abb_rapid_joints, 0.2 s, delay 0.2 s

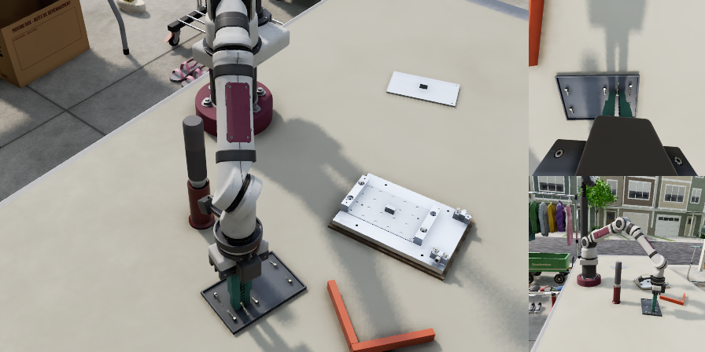R joints 48 58 73 -16 57 -42, 339 -371 17, 0 0 -100, -35 -94 0, 6. Camera 716 -785 821, -45 57 -69, 77 63 1
MoveAbsJ [47.6,58.4,72.7,-15.6,56.8,-42.4], vmax, fine, tool0;
g_MoveTo 6.0;

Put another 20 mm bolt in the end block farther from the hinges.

MoveAbsJ [47.3,54.0,71.5,-17.7,66.5,-44.1], vmax, fine, tool0;
g_MoveTo 0.0;
